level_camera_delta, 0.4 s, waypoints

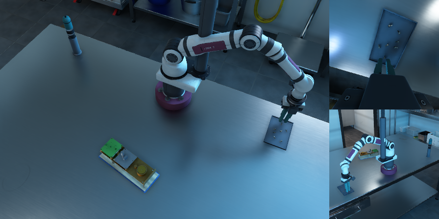R 518 1099 722, 0 100 0, -98 0 19, 11. Camera 1128, 0 82 58, 100 0 0

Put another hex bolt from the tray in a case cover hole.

R501513500500500500500
